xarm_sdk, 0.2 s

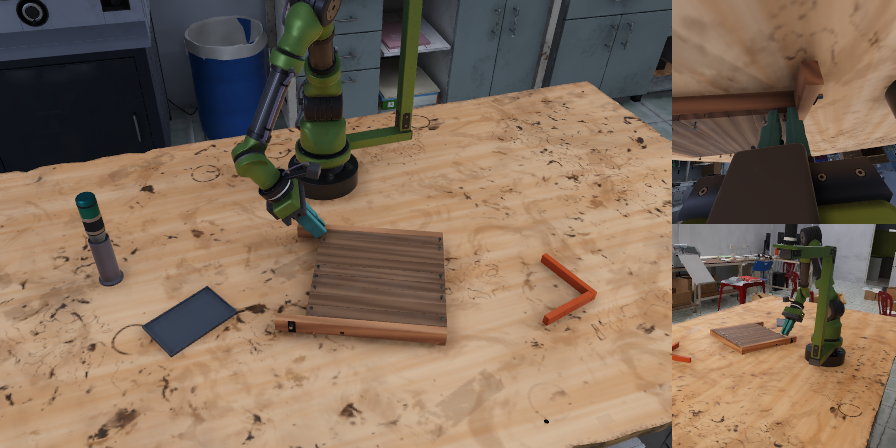R 229 -81 50, 12 56 -82, -98 20 0, 10. Camera 1163 -335 857, -74 23 -64, 30 95 0
arm.set_servo_cartesian([229.2, -81.0, 49.5, -179.8, 34.9, -101.4])
arm.set_gripper_position(91)

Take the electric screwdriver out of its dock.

arm.set_servo_cartesian([228.7, -82.1, 53.9, -179.9, 34.9, -101.4])
